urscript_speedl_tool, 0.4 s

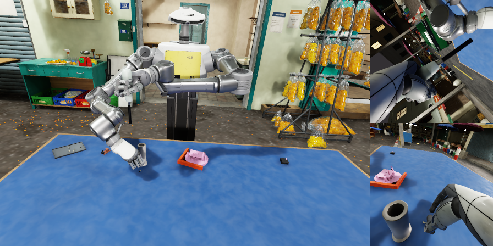R -186 574 755, 23 92 31, 77 2 -63, 0, tips 18 39 122, 19 63 124, 7 47 80, -11 43 71. L -203 217 670, -12 10 -99, 99 -10 -13, 0, tips 19 -51 133, 17 -65 134, 7 -41 79, -10 -36 73. Base. Camera 628, 2 43 90, 100 -5 0

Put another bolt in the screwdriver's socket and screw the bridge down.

speedl(in_tool([0.000, 0.000, 0.017, 0.04, -0.17, -0.03]), a=5) # right
rq_move(255) # right
set_thumb([0.000, 0.000, 0.000]) # right
set_index([0.000, 0.000, 0.000]) # right
set_middle([0.000, 0.000, 0.000]) # right
set_ring([0.000, 0.000, 0.000]) # right
speedl(in_tool([0.000, 0.000, 0.000, 0.00, 0.00, 0.00]), a=5) # left
rq_move(255) # left
set_thumb([0.000, 0.000, 0.000]) # left
set_index([0.000, 0.000, 0.000]) # left
set_middle([0.000, 0.000, 0.000]) # left
set_ring([0.000, 0.000, 0.000]) # left
set_base([0.000, 0.000, 0.000])
